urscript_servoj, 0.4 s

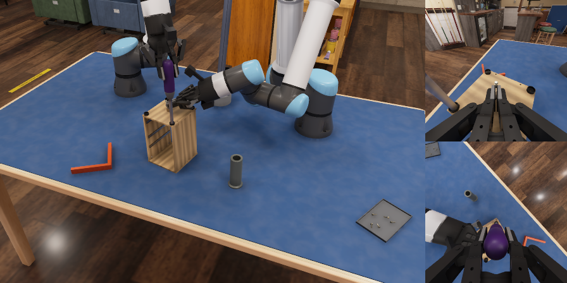R joints 31 5 87 112 84 -17, 500 28 376, 23 26 -94, 75 -66 0, 31. L joints 14 10 139 200 41 148, 432 3 225, 31 -86 -41, -94 -34 0, 2. Camera 1363 506 845, -75 -30 -59, -37 93 0
servoj([0.5350, 0.0953, 1.5239, 1.9589, 1.4590, -0.2891]) # right
rq_move(161) # right
servoj([0.2427, 0.1723, 2.4267, 3.4862, 0.7164, 2.5831]) # left
rq_move(248) # left

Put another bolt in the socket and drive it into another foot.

servoj([0.5349, 0.0996, 1.5285, 1.9642, 1.4593, -0.2888]) # right
rq_move(190) # right
servoj([0.2468, 0.1756, 2.4269, 3.4709, 0.7276, 2.5782]) # left
rq_move(251) # left
